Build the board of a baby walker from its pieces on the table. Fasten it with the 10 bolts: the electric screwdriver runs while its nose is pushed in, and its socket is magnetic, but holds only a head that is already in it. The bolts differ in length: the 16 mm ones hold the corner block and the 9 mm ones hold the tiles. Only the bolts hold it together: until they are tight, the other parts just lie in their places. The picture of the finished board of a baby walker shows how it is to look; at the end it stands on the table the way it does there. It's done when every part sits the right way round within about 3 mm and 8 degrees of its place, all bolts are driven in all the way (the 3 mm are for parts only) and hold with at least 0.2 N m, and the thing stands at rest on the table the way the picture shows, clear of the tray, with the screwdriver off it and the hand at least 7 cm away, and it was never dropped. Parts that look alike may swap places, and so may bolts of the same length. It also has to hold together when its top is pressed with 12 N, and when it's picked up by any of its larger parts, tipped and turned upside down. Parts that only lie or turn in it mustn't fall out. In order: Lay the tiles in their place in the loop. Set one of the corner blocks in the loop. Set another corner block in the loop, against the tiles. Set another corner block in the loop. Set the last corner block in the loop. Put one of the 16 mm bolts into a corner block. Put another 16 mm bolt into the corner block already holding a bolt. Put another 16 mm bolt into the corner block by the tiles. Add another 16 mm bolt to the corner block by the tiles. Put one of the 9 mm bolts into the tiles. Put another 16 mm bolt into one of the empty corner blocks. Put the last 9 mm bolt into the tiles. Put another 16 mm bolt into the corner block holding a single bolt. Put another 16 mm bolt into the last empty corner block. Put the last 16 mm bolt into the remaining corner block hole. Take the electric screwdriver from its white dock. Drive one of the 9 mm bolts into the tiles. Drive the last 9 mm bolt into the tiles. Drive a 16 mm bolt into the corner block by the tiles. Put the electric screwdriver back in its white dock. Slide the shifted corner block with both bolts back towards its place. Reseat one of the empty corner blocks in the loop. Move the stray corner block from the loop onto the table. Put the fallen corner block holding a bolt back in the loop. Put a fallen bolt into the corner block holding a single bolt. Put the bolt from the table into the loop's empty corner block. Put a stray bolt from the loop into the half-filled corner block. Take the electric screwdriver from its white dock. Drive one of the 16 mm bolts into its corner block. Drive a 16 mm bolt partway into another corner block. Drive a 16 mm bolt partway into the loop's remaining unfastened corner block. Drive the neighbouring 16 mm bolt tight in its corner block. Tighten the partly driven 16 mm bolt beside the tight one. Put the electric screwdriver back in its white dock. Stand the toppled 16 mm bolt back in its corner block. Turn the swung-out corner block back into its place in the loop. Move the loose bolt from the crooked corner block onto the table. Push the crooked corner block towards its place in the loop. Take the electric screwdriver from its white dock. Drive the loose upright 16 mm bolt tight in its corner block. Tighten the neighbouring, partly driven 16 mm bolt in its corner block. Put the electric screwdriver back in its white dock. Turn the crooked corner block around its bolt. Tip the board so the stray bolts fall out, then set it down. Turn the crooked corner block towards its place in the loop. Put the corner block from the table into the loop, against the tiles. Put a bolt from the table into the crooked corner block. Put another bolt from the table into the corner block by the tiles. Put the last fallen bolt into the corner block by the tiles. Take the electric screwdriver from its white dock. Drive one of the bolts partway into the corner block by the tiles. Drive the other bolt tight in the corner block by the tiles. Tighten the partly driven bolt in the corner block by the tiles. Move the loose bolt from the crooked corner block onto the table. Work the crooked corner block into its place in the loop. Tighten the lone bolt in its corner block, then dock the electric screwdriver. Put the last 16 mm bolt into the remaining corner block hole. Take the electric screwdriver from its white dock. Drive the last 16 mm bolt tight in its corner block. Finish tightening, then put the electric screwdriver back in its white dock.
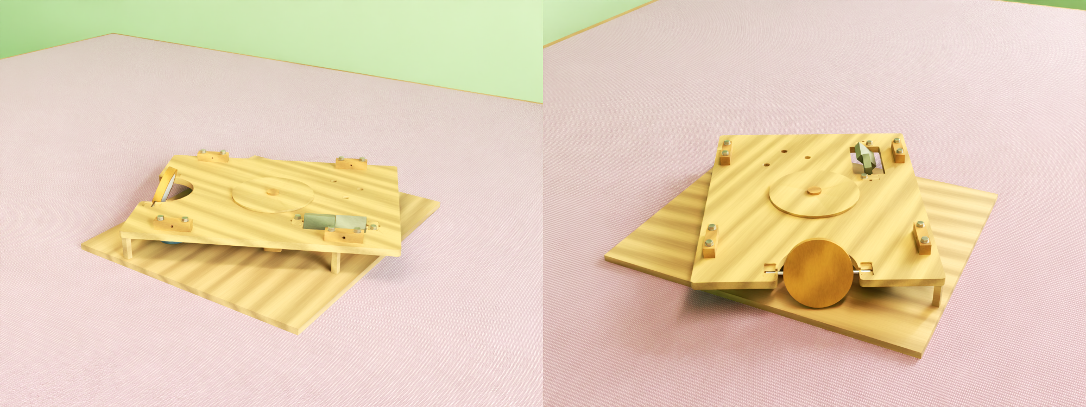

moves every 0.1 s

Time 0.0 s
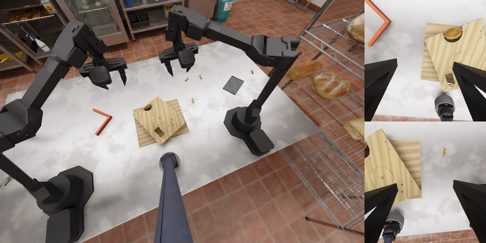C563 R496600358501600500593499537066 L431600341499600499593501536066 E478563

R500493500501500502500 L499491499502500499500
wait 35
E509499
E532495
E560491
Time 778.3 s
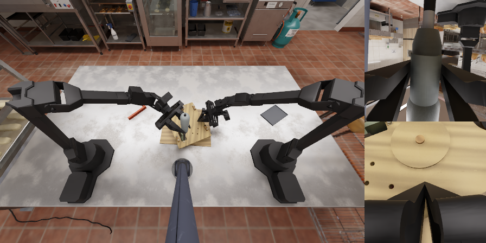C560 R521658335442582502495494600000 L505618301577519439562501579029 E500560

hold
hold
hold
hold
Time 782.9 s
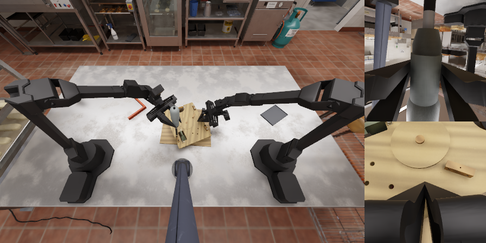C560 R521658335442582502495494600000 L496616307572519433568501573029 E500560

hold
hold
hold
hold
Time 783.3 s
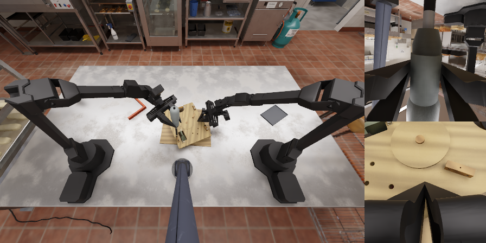C560 R521658335442582502495494600000 L496616307572519433568501573029 E500560

hold
hold
hold
hold
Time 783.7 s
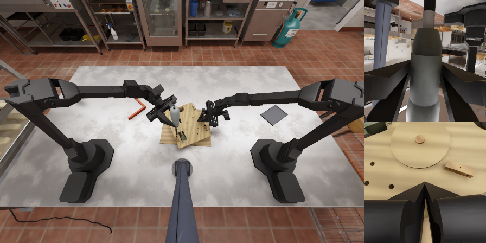C560 R521658335442582502495494600000 L496616307572519433568501573029 E500560

hold
hold
hold
hold
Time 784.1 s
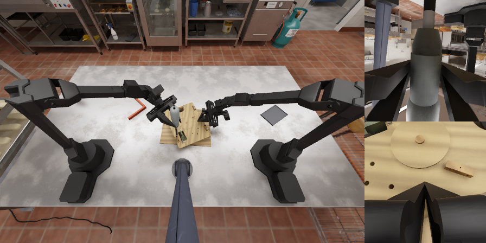C560 R521658335442582502495494600000 L496616307572519433568502573029 E500560

hold
hold
hold
hold
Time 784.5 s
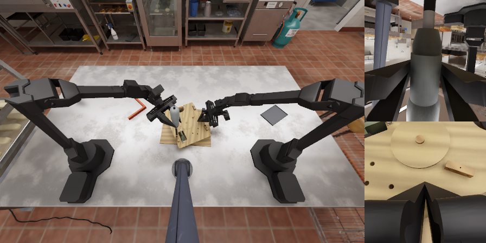C560 R521658335442582502495494600000 L496616307572519433568502573029 E500560

hold
hold
hold
hold
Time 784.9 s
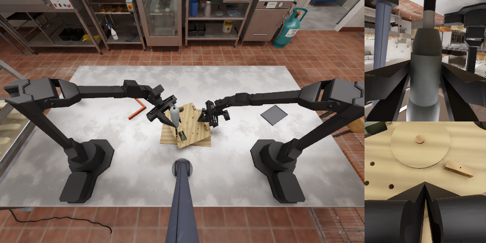C560 R521658335442582502495494600000 L495617307572519433568502573029 E500560

hold
hold
hold
hold
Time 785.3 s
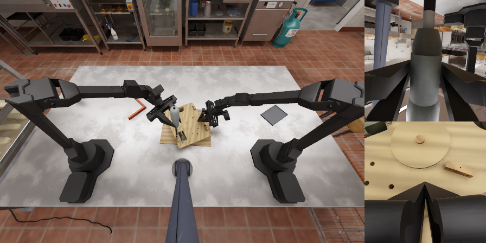C560 R521658335442582502495494600000 L495617307572519433568502573029 E500560

hold
hold
hold
hold
hold
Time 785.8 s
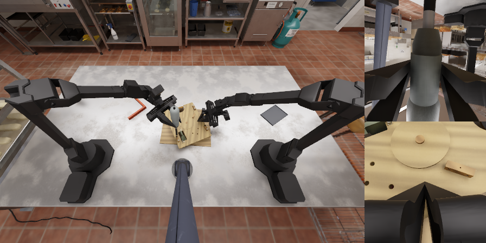C560 R521658335442582502495494600000 L495617307572519433568502573029 E500560

hold
hold
hold
hold
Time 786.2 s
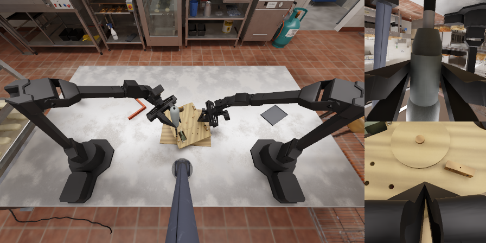C560 R521658335442582502495494600000 L495617307572519433568502573029 E500560

hold
L500491500501499497500
L497488496504499495500
L495486492506500494500
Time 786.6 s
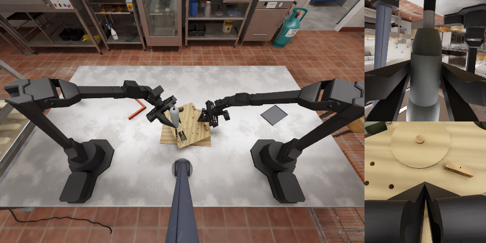C560 R521658335442582502495494600000 L495618307572520433568501573029 E500560

L495483491507500493500
L497482492
L499488495503500496500
L500493498
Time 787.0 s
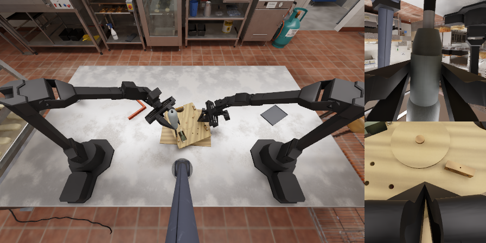C560 R521658335442582502495494600000 L494618305572520434568496573029 E500560

L501494500501499498500
L501494500
L501495500
L501495500
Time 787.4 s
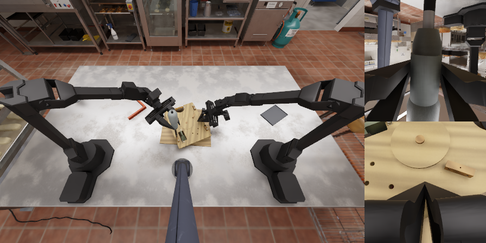C560 R521658335442582502495494600000 L494618305572521434568496573029 E500560

L501496500
L502496500
L502496500
hold
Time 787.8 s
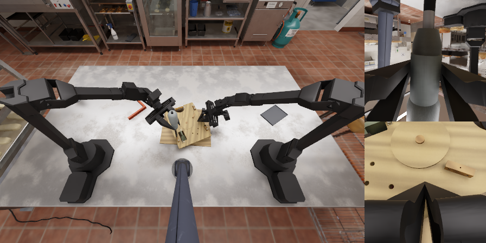C560 R521658335442582502495494600000 L494619305572521434568495573029 E500560

hold
hold
hold
hold
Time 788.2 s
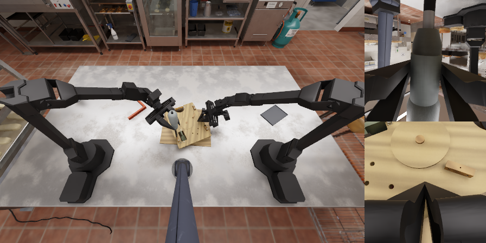C560 R521658335442582502495494600000 L494619305572521434568495573029 E500560

hold
hold
hold
hold
hold
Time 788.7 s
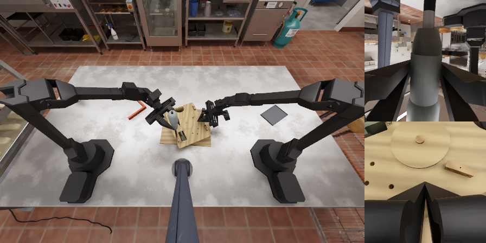C560 R521658335442582502495494600000 L494619305572521434568495573029 E500560

hold
hold
hold
hold
hold
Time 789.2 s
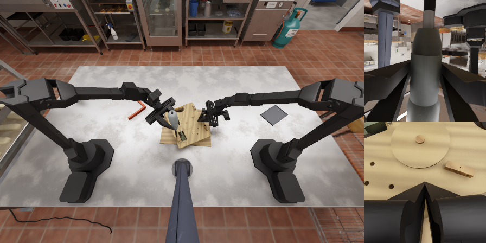C560 R521658335442582502495494600000 L494619305572521434568495573029 E500560

hold
hold
hold
hold
hold
